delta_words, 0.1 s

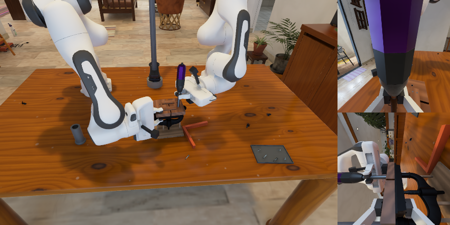R -31 536 645, 88 0 47, 0 100 0, 34. L 49 462 689, -88 0 -47, -47 7 88, 11. Camera 669, 1 63 78, 100 -1 0

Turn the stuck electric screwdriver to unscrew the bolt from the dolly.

R right 0 tipaway 0 close 33 L right 1 down 1 away 2 tipaway 0 close 11
